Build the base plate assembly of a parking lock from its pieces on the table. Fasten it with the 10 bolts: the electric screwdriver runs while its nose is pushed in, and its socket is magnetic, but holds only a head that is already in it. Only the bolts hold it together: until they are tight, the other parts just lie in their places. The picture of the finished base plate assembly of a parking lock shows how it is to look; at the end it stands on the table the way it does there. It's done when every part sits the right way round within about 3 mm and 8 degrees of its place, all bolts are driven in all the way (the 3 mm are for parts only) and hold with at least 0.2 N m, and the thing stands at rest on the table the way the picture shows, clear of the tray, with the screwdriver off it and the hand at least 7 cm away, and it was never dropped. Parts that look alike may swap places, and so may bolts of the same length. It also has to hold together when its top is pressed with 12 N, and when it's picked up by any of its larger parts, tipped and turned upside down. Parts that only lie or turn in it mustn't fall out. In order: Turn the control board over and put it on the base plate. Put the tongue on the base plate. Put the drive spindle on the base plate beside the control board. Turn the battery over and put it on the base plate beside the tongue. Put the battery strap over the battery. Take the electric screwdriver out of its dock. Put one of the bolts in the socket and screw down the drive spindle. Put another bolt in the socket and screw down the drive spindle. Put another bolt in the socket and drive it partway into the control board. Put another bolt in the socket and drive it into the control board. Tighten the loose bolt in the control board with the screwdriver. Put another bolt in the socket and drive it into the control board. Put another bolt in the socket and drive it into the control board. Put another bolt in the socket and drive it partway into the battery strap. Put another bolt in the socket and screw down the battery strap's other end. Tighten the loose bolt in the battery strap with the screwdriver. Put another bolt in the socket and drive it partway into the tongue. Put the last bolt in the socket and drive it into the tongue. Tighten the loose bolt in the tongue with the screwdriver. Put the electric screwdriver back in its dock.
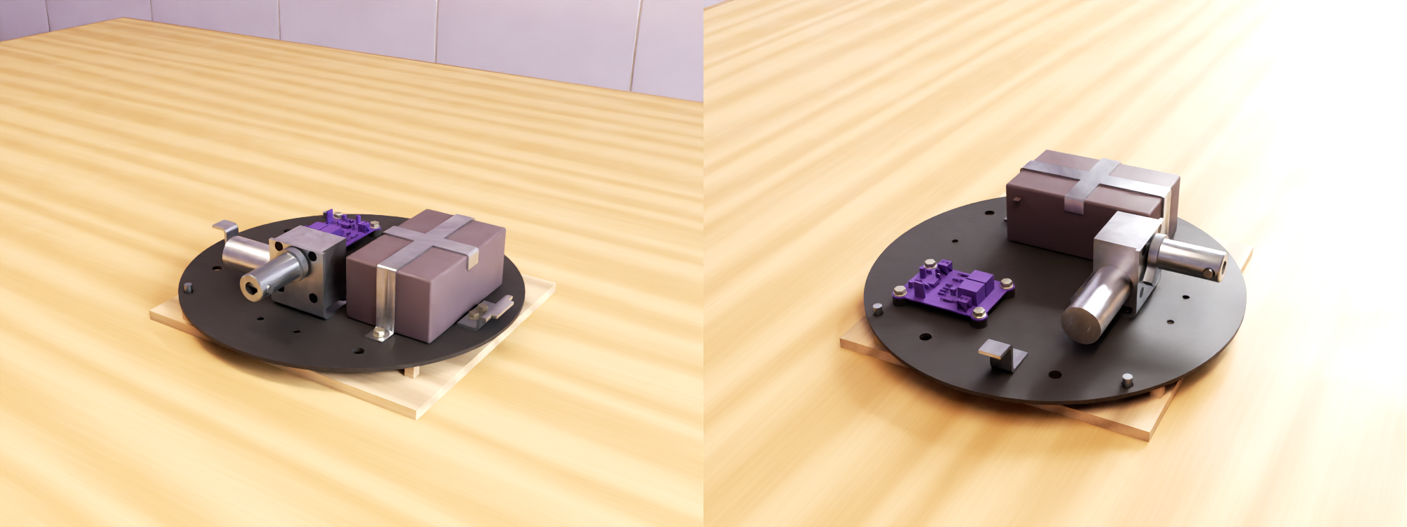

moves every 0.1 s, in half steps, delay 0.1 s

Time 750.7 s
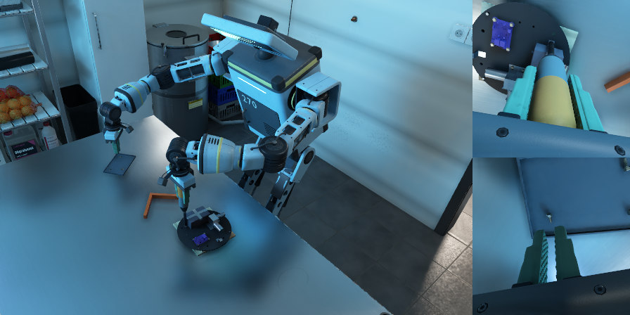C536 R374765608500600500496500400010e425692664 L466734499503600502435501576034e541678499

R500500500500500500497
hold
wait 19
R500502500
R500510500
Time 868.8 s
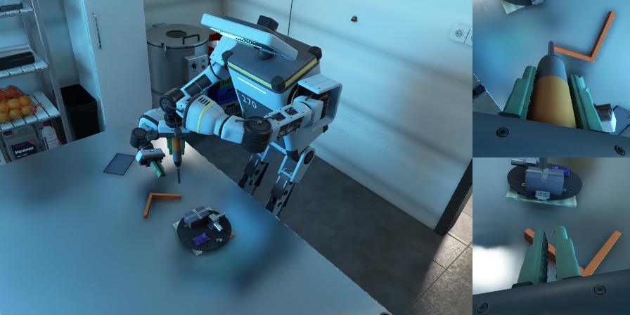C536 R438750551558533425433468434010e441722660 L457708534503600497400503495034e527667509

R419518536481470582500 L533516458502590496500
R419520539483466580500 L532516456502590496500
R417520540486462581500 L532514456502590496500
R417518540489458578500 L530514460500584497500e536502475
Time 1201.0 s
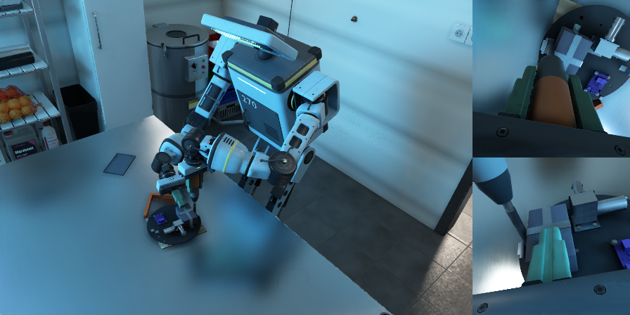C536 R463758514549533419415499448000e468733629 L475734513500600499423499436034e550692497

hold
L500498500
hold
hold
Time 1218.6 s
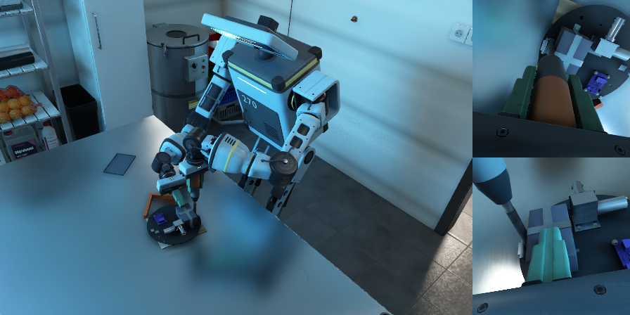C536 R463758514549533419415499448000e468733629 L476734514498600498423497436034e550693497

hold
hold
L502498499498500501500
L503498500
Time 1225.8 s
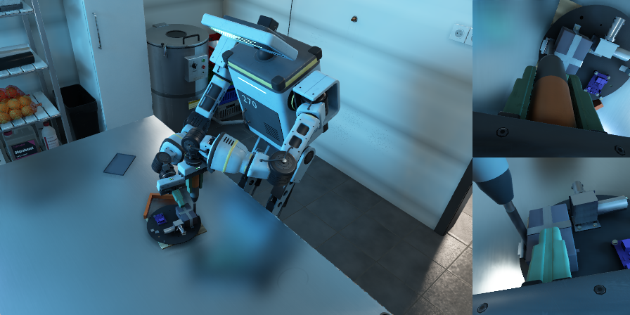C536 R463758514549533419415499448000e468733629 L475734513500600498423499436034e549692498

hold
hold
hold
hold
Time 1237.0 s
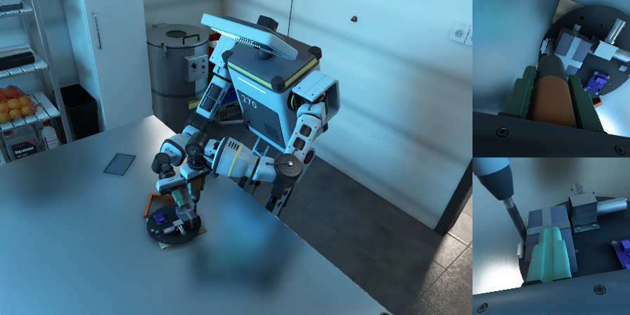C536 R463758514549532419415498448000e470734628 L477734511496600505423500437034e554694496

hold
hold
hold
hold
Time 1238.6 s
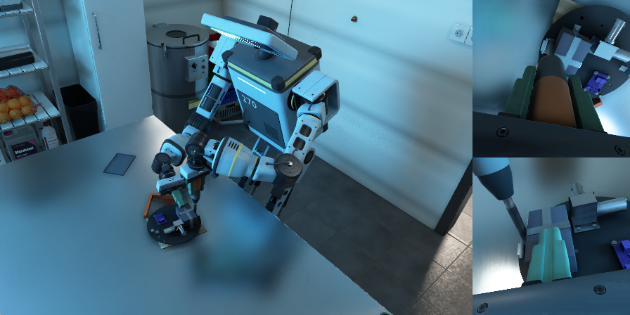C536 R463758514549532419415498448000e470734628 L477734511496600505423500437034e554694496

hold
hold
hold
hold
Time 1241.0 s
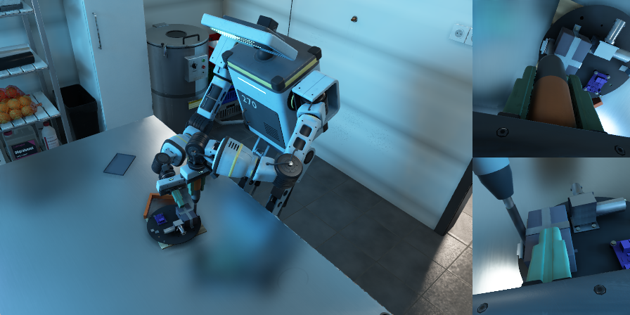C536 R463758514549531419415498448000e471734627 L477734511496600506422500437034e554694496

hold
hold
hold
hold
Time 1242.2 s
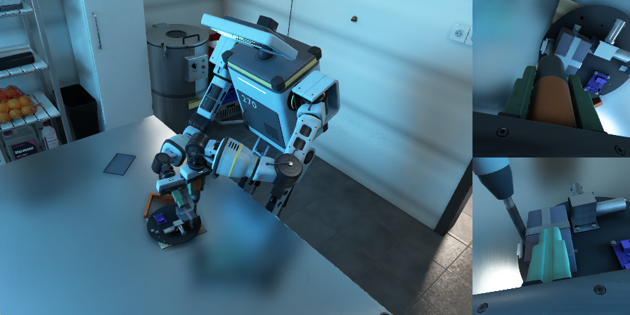C536 R463758514549531419415498448000e471734627 L477734511496600506422500437034e554694496

L508490487505498504500
L506490485
L506490485507498502500
hold
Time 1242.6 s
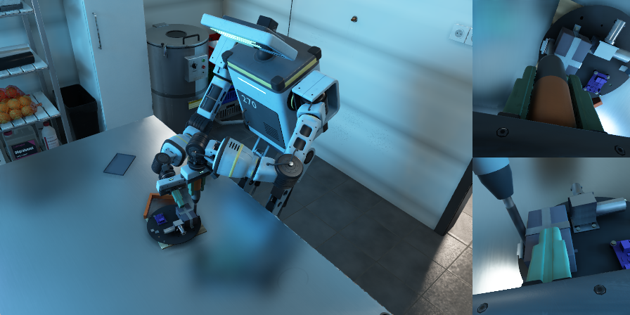C536 R463758514549531419415498448000e471734627 L477734511495600506423500437034e555694496

hold
hold
hold
hold
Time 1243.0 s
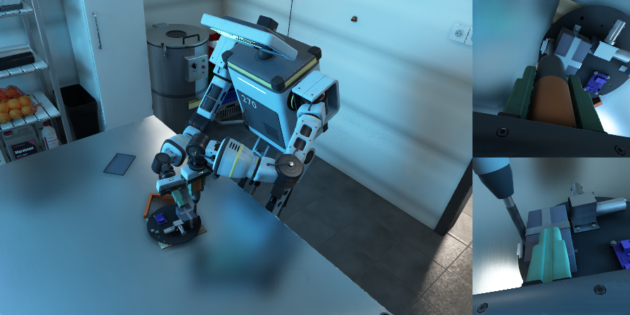C536 R463758514549531419415498448000e471734627 L477734510495600507423500437034e555694496

hold
hold
hold
hold
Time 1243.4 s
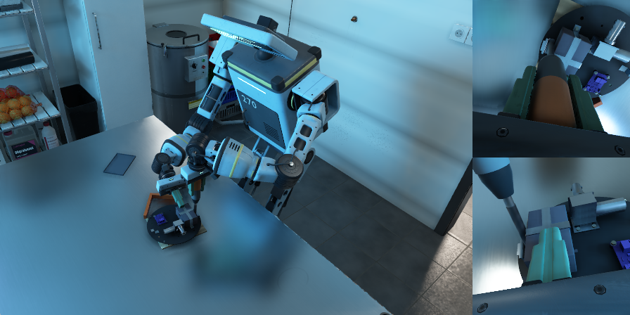C536 R463758514549531419415498448000e471734627 L477734510495600507423500437034e555694496

hold
hold
hold
hold
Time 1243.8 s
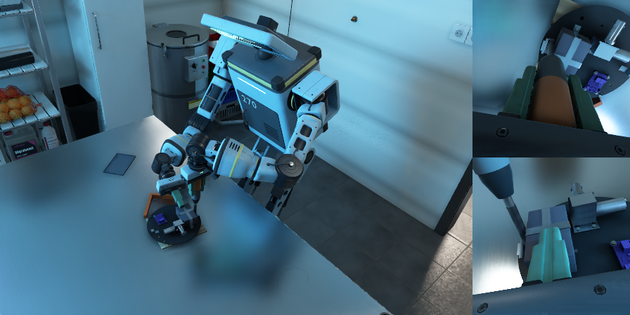C536 R463758514549531419415498448000e471734627 L477734510495600507423500437034e555694496

L506488485
L506490485505498504500
L508490484
L508490484505500504500
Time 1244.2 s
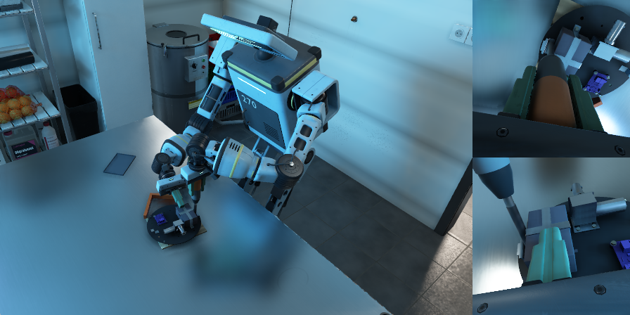C536 R463758514549531419415498448000e471734627 L477734510495600507423501436034e555694495

hold
hold
hold
hold
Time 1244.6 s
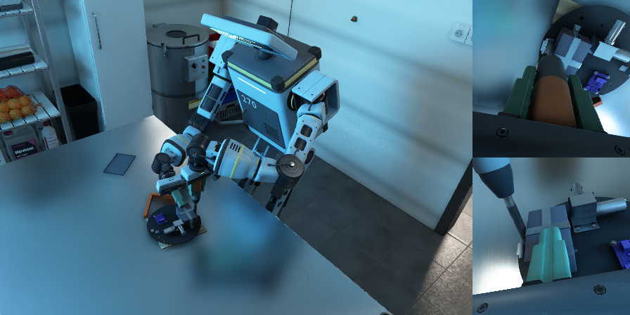C536 R463758514549531419415498448000e471734627 L477734510495600508422501437034e555694495

hold
hold
hold
hold
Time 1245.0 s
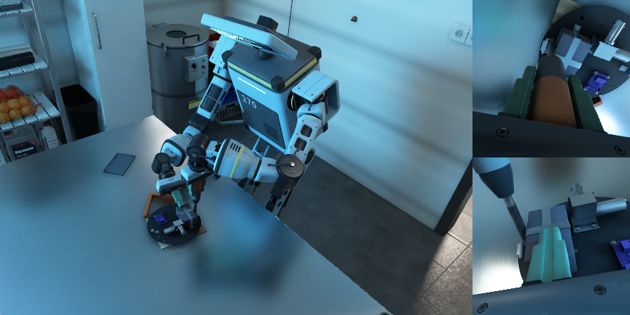C536 R463758514549531419415498448000e471734627 L477734510495600508422501437034e555694495

hold
hold
hold
hold
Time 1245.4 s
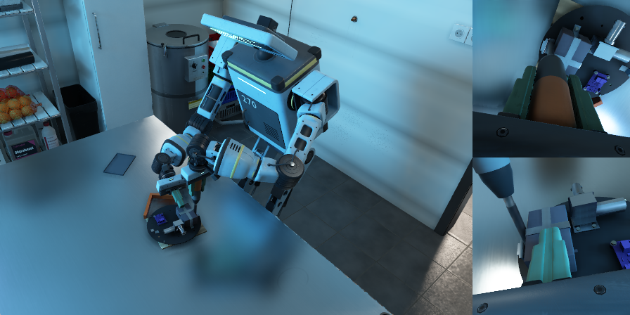C536 R463758514549531419415498448000e471734627 L477734510495600508422501437034e555694495

hold
hold
L508488484
L508488484505498504500
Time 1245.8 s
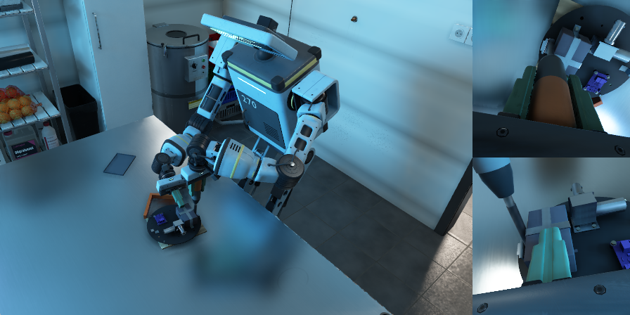C536 R463758514549531419415498448000e471734627 L477734510495600508422501437034e556694495

L510488483
L508488481
hold
hold
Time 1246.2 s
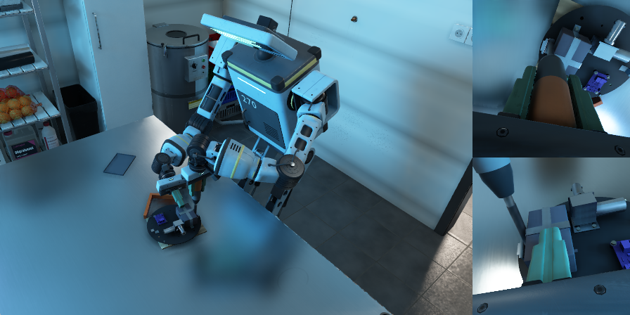C536 R463758514549531419415498448000e471734627 L477734510494600508422501437034e556694495

hold
hold
hold
hold
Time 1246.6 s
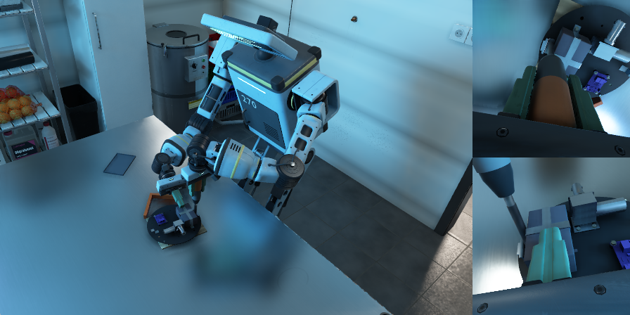C536 R463758514549531419415498448000e471734627 L477734510495600508422501437034e556694495

hold
hold
hold
hold
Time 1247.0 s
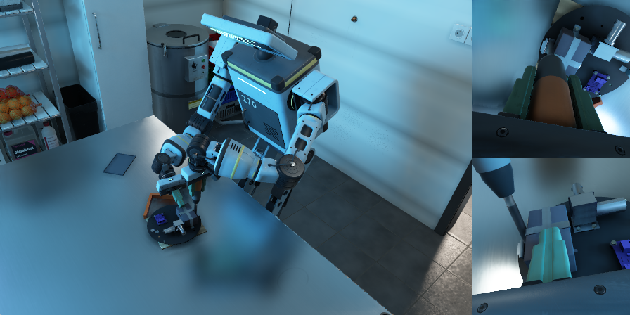C536 R463758514549531419415498448000e471734627 L477734510494600508422501437034e556694495

hold
hold
hold
hold
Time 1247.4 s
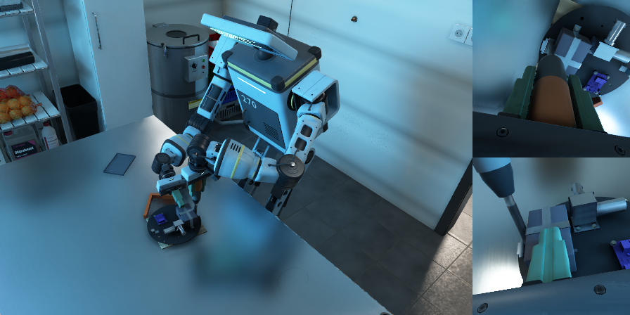C536 R463758514549531419415498448000e471734627 L477734510495600508422501437034e556694495

hold
hold
hold
hold
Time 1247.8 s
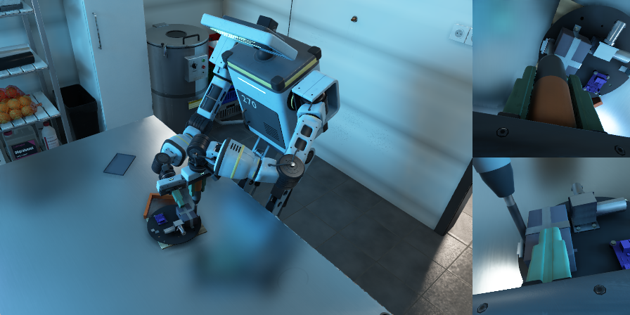C536 R463758514549531419415498448000e471734627 L477734510495600508422501437034e556694495

hold
hold
hold
hold
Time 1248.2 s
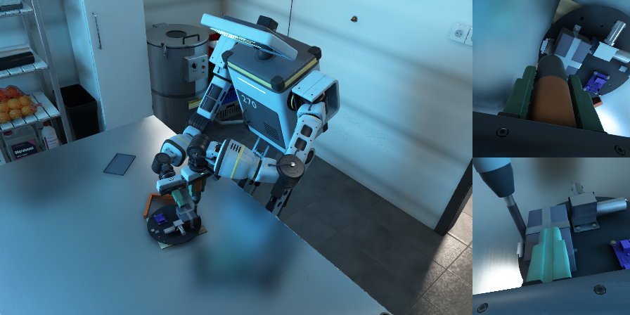C536 R463758514549531419415498448000e471734627 L477734510495600508422501437034e556694495

hold
hold
hold
hold
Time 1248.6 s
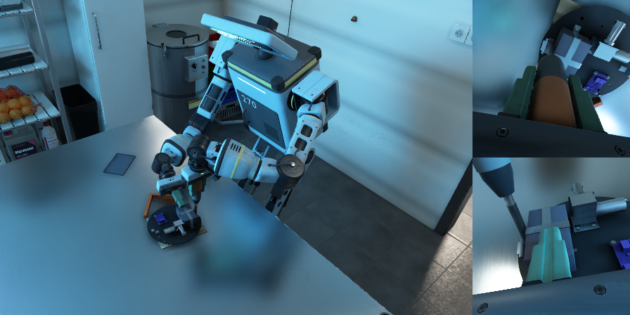C536 R463758514549531419415498448000e471734627 L478734510495600508422501437034e556694495

hold
hold
hold
hold
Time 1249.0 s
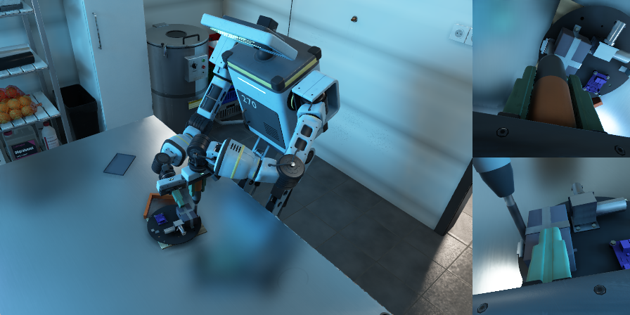C536 R463758514549531419415498448000e471734627 L478734510495600508422501437034e556694495

hold
hold
hold
hold
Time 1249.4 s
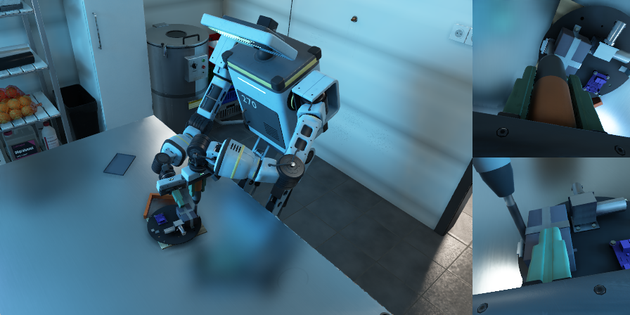C536 R463758514549531419415498448000e471734627 L478734510495600508422501437034e556694495

hold
hold
hold
hold
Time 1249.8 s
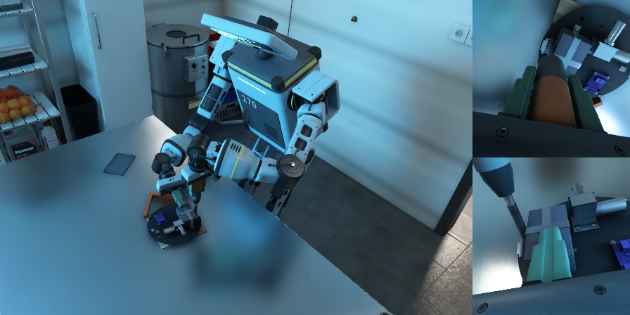C536 R463758514549531419415498448000e471734627 L478734510495600508422501437034e556694495

hold
hold
hold
hold
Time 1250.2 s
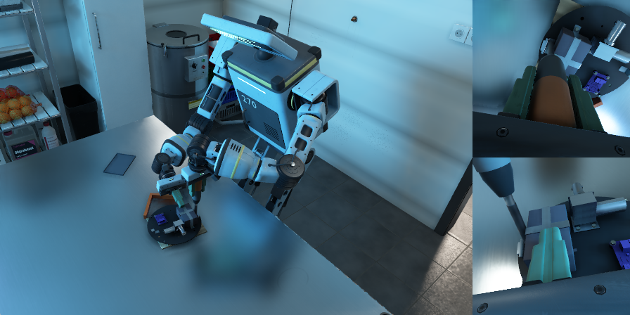C536 R463758514549531419415498448000e471734627 L478734510495600508422501437034e556694495

hold
hold
hold
hold
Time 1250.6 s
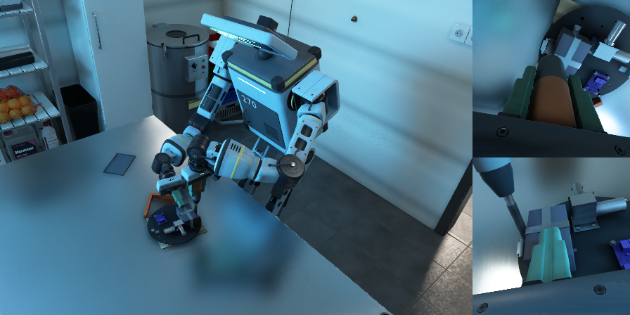C536 R463758514549531419415498448000e471734627 L478734510495600508422501437034e556694495

hold
hold
hold
L505488486
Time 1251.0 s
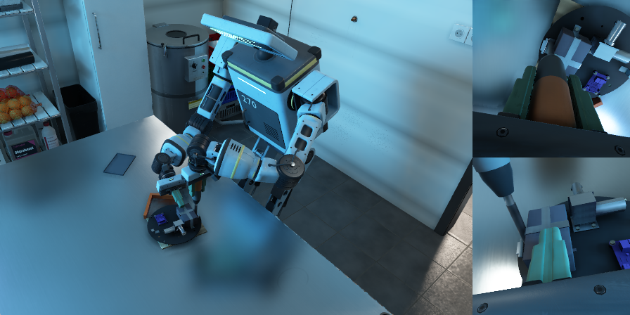C536 R463758514549531419415498448000e471734627 L478734510495600508422501437034e556694495

L503488488
L502490489504498502500
L503490490
L501490492
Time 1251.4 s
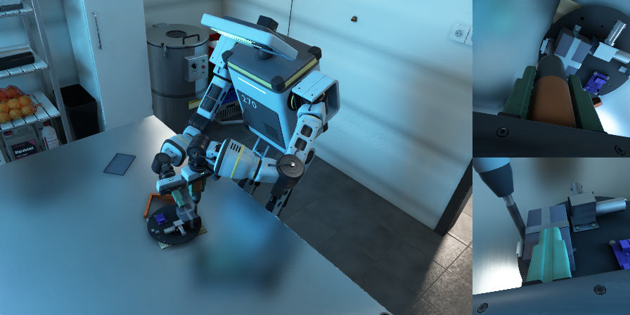C536 R463758514549531419415498448000e471734627 L477734510495600508422501437034e556694495

L502490493502498503500
L501490494
L499490496
hold
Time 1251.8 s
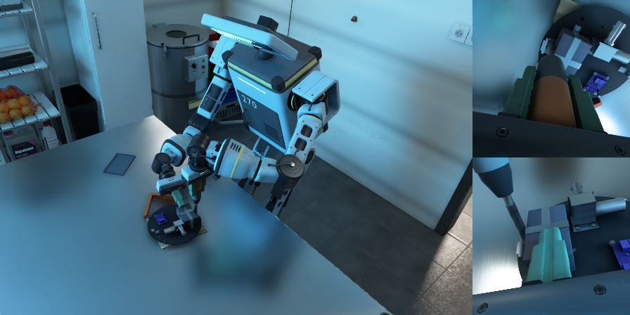C536 R463758514549531419415498448000e471734627 L478734510495600507423501436034e555694495

L498490497504500502500
L497490500
hold
L497490500504500502500
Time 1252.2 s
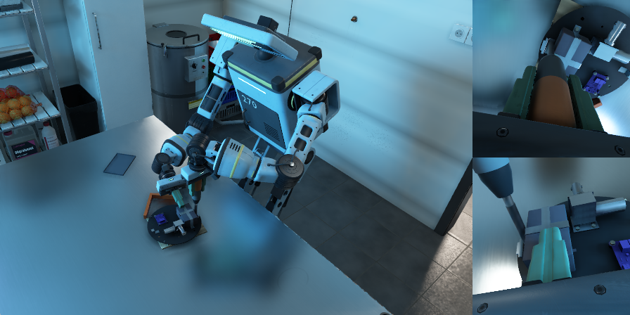C536 R463758514549531419415498448000e471734627 L477734510495600507423501436034e555694496

hold
hold
hold
hold
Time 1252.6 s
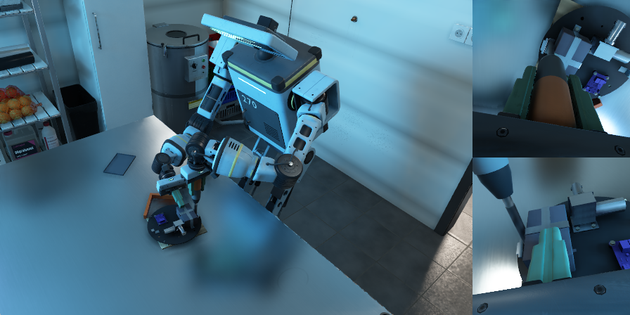C536 R463758514549531419415498448000e471734627 L477734511496600505423500436034e554694496

hold
hold
hold
hold
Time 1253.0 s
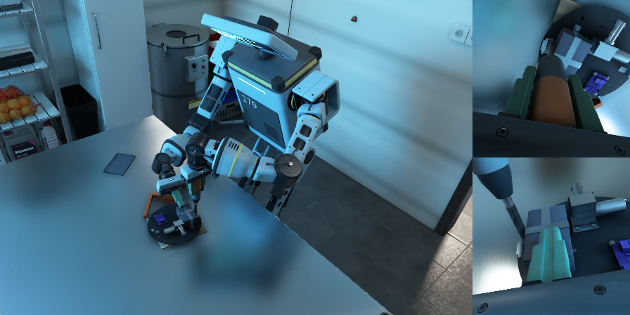C536 R463758514549531419415498448000e471734627 L477734511496600505423500436034e554694496

hold
hold
hold
hold
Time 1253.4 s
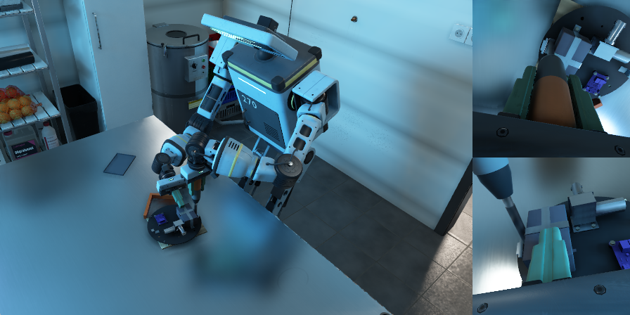C536 R463758514549531419415498448000e471734627 L477734511496600505423500436034e554694496

hold
hold
hold
L499490496505500504500
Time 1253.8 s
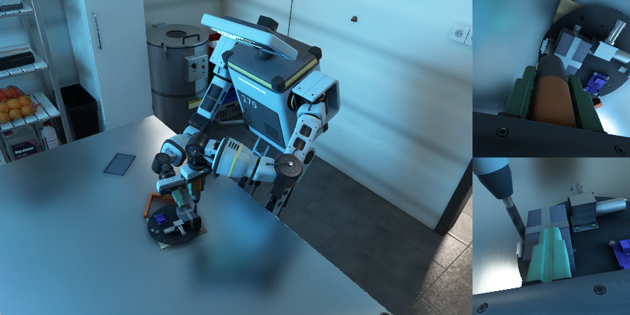C536 R463758514549531419415498448000e471734627 L477734511496600505423500436034e554694496

L498490497
L498490497504498502500
L497490500
L499490498504500502500
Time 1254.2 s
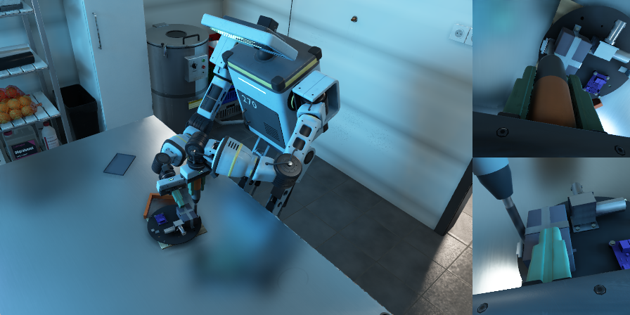C536 R463758514549531419415498448000e471734627 L477734511497600504423500436034e553694496

hold
L498490497
hold
hold
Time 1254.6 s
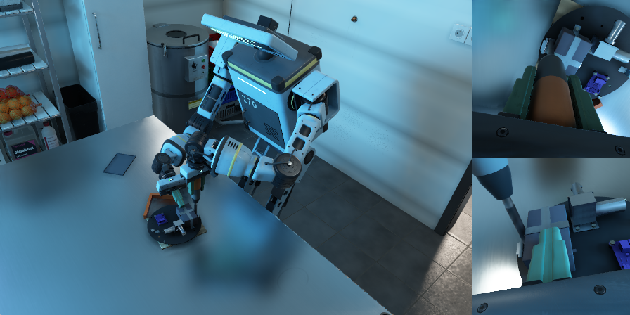C536 R463758514549531419415498448000e471734627 L477734511497600504423500436034e553694496

hold
hold
hold
hold
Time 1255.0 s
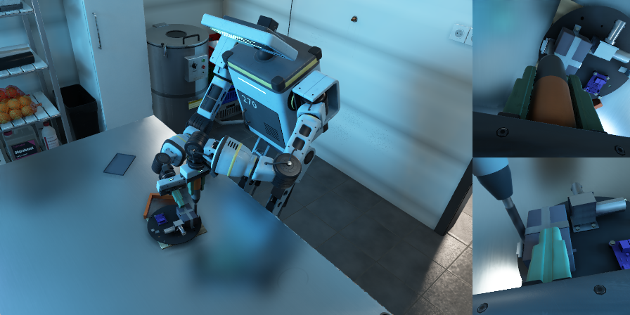C536 R463758514549531419415498448000e471734627 L477734511497600504423500436034e553694496

hold
hold
hold
hold
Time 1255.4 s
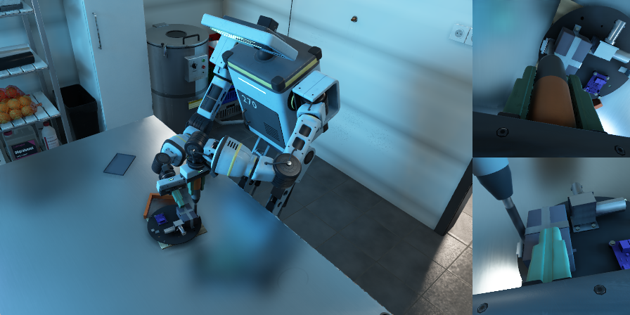C536 R463758514549531419415498448000e471734627 L477734511497600504423500436034e553694496

hold
hold
hold
L497490500502500503500
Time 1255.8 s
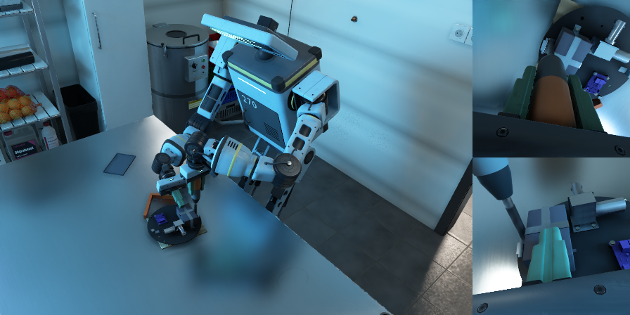C536 R463758514549531419415498448000e471734627 L477734511497600504423500436034e553694496

L496490501501500502500
L496490501
L496492501503500500500
L496492501
